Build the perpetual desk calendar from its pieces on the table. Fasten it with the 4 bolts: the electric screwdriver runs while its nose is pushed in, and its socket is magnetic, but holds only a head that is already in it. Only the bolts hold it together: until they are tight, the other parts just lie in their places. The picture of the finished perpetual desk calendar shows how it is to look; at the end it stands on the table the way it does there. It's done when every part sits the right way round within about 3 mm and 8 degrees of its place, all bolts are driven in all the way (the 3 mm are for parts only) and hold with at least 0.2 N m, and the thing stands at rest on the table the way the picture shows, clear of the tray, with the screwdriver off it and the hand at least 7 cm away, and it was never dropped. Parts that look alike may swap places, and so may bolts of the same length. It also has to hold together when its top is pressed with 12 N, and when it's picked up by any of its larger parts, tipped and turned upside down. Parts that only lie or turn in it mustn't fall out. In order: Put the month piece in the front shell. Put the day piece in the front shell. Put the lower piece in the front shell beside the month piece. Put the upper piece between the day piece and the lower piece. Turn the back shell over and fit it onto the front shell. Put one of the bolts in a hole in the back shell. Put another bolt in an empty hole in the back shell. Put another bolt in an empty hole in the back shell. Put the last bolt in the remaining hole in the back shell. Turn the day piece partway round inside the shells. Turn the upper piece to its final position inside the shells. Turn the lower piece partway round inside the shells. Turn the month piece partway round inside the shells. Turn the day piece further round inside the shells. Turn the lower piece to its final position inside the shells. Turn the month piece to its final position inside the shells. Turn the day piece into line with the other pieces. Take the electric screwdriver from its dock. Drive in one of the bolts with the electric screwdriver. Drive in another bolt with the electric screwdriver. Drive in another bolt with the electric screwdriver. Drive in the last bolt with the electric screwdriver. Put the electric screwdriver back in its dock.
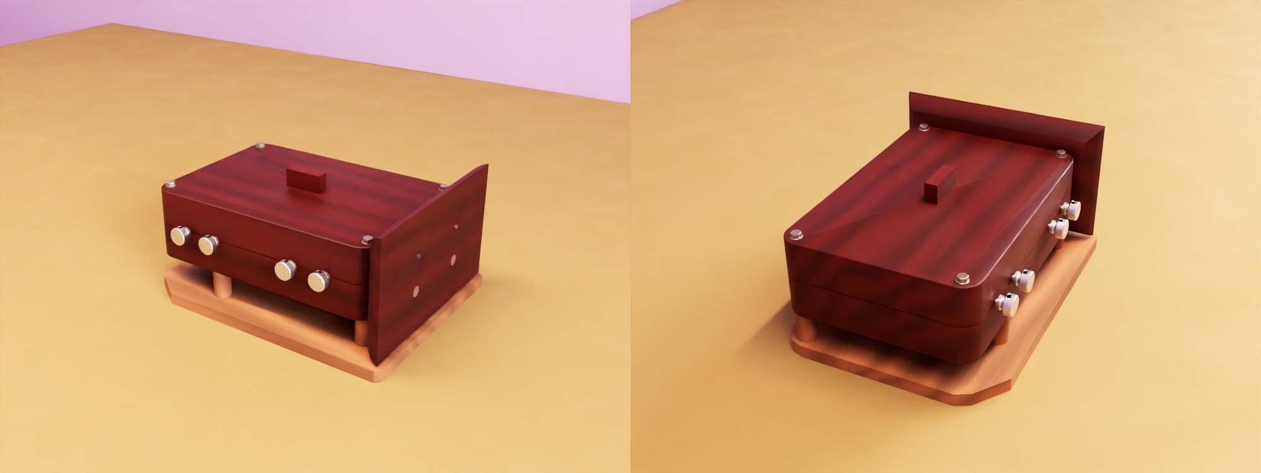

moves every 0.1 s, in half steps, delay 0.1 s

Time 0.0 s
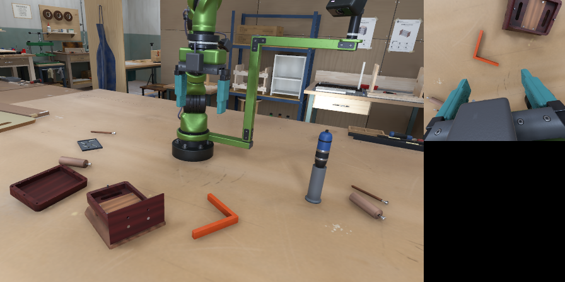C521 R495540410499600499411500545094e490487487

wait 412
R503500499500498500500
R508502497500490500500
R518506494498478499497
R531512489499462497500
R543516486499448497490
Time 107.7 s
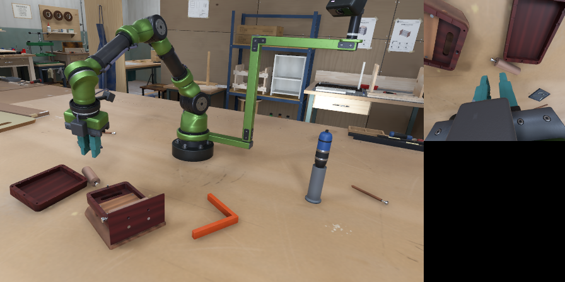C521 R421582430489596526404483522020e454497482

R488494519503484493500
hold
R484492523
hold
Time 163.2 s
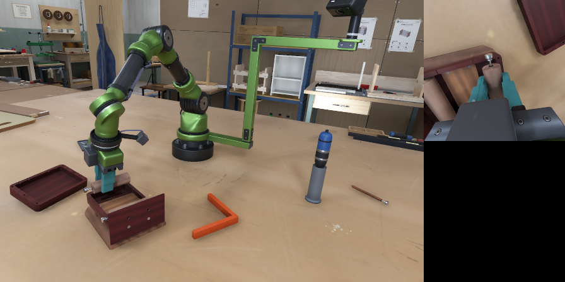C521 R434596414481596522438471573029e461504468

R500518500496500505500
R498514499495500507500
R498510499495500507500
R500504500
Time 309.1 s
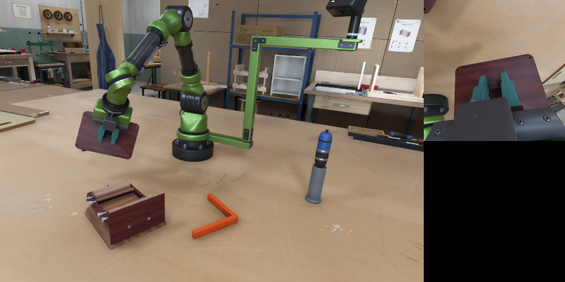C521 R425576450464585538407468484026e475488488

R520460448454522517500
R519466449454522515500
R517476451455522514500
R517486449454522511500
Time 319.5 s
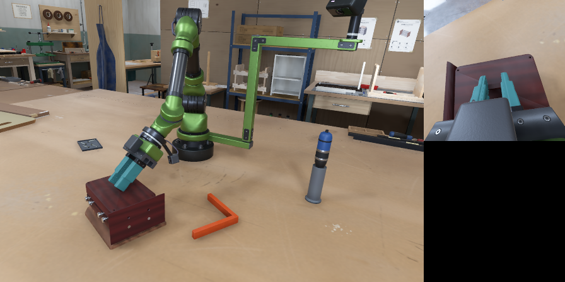C521 R444590404445569452435501576026e483490481

R502506501
R500506500
R499506502
R499506502
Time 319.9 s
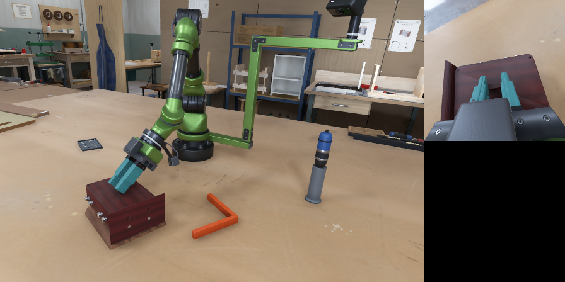C521 R444592404445569452435501576026e483491479

hold
R500500500
hold
hold
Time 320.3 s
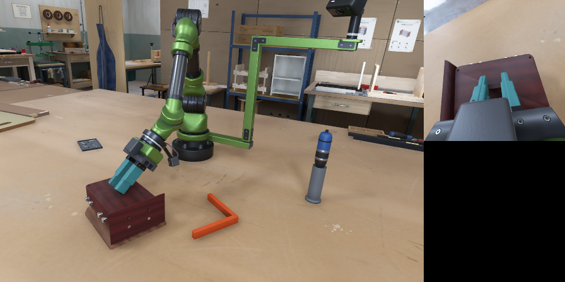C521 R444592404445569452435501576026e483491479

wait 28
R500500500500500500515
R500500500500500500514
hold
hold
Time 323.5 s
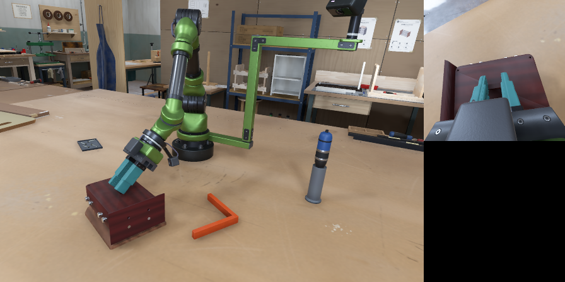C521 R444592404445569452434501576026e483491479

hold
hold
hold
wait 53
R501492503
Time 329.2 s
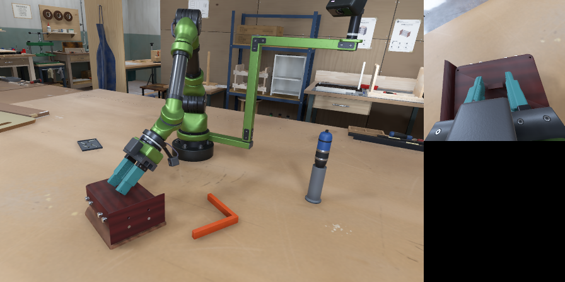C521 R444592404445569452434501576040e483491479

R504484506501500498500
R502470516503500497500
R494460530508500497503
R480462548514498493500
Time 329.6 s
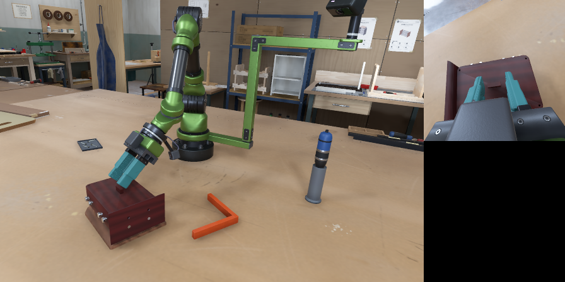C521 R445587407446570453434500575040e483489483

R468472565520498489497
R458484578523498486500
R453494586526496485496
R451498590529494484500
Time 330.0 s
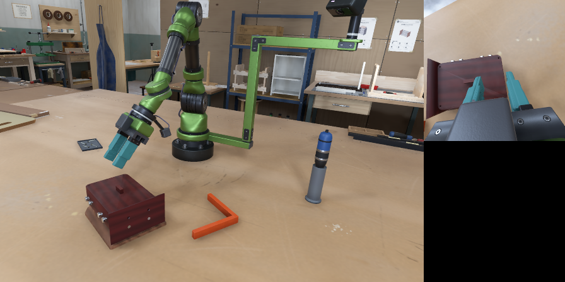C521 R437581422453580463433495574039e482484497

R452500593529494484500
R451500595527494483500
R451500596527494481497
R447496595530494480500
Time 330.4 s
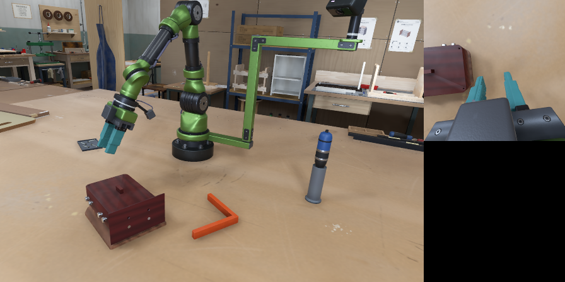C521 R426581442465591479429489570032e481482506

R446494592529494482500
R450496592527494481500
R452500593527494481500
R451508595527492481500
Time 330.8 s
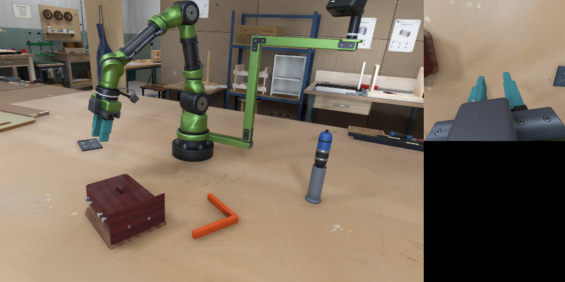C521 R415580463479598498425485564033e478483507

R449516594526492480503
R449522594526494480500e442516484
R452528593526494480500
R450532592524494480497
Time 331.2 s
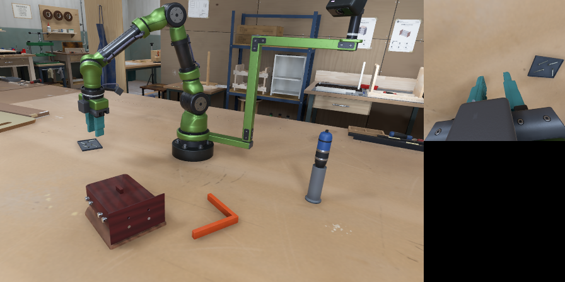C521 R404584483494598516419485557036e468485503

R449532589524494480500
R450530587526494480500
R452530588523494482500
R452530588523496482500
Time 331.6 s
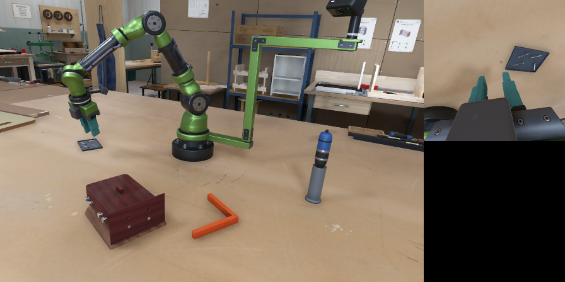C521 R393591503508594534415488551030e452492499

R451532590524496480500
R451532590522494479500
R454530589522494479500
R458526580521496481500
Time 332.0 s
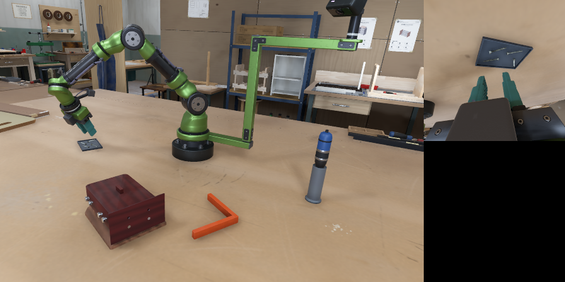C521 R382598523521584549412494547030e436503498

R460522568518498484500
R472516547511498489500
R483510530507498494500
R492504514503498497500
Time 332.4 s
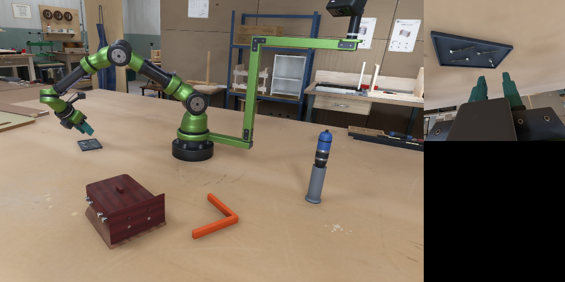C521 R375602536529576559411499545030e425517499

hold
hold
hold
hold
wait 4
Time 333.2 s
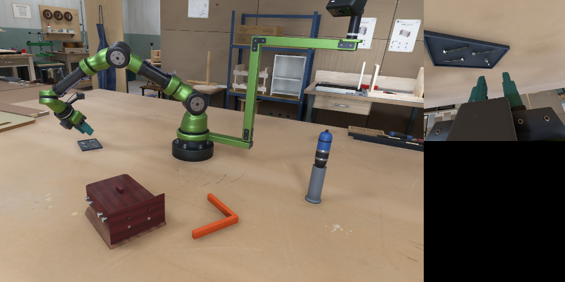C521 R375602537529575560410499544030e423518499

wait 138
R501504498500500500494
R503510497
R506518496500500500481
R507526494
R505526493500500500479
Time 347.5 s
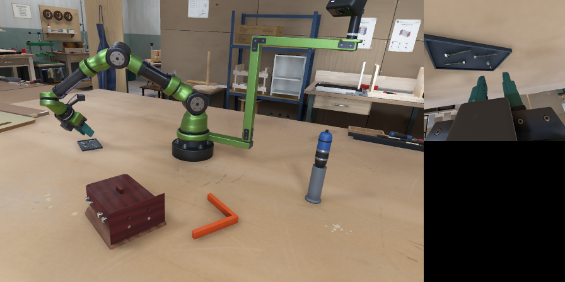C521 R375604536529575560410499544030e423519499

R504520495
R503514499
R500510500
R500508500
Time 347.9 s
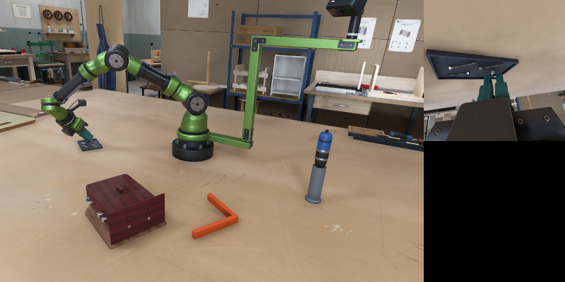C521 R376609535529575560410500544009e422521498

R500506500
hold
hold
R500500500500500500491
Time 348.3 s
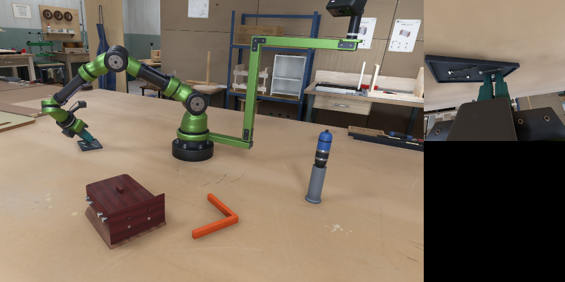C521 R376610535529575560410500544009e422521498

hold
hold
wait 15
R500498500
R501490498
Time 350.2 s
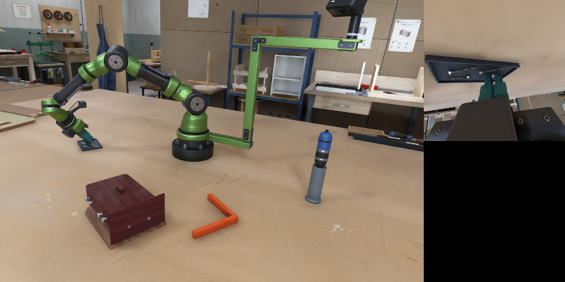C521 R376610535529575560410500544006e422521498

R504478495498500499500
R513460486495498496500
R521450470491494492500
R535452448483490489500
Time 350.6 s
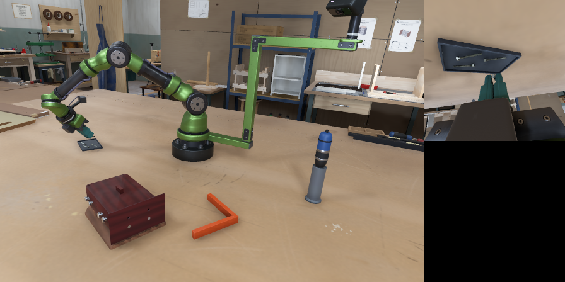C521 R378604533530576558410502543006e424518498

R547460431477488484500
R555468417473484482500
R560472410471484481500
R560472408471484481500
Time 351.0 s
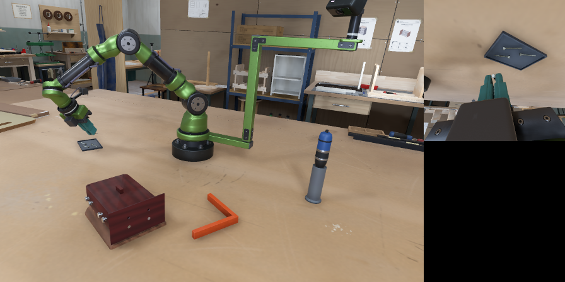C521 R389595517533582548407519531007e432507497

R557472411471482481500
R560472410468482482500
R562472411468484484500
R563472412469482487500
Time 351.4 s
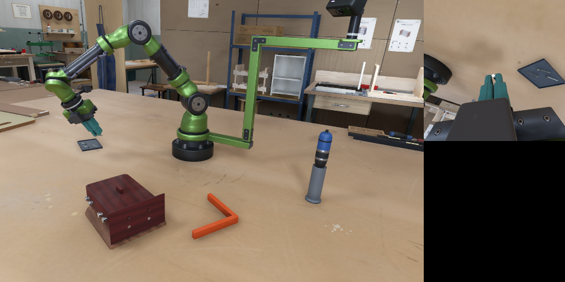C521 R402589498539586533408537512006e441500497

R563472412469482487500
R562470411469482487500
R560470410469482487500
R560474408468482489500
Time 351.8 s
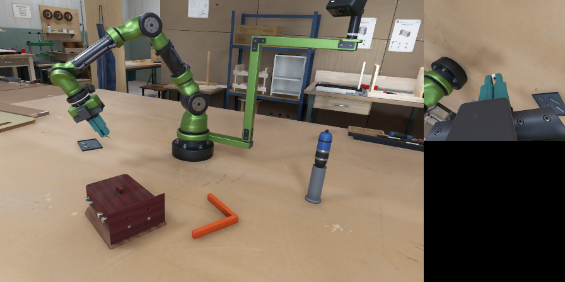C521 R415583478543588519412545490006e449494498

R559480408465482490500
R561490406465482492500
R563496407466482492500
R560500408466480494500
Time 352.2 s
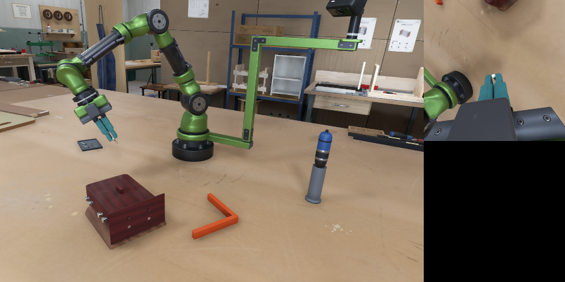C521 R429580458548588503418546466006e454491498

R559500408463480495500
R560502408463482495500
R562502409465484496500
R563504407464484498500
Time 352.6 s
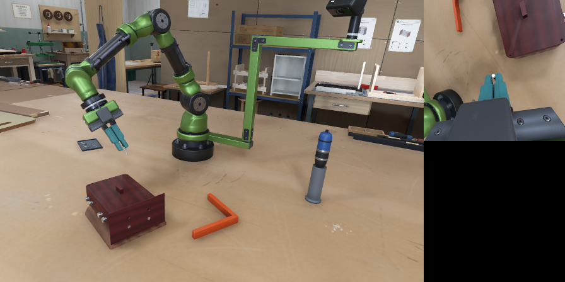C521 R442580438552584488427537443006e455491496

R564504405463482500500
R562506405463482500500
R559506408463484500500
R554510414465486500500
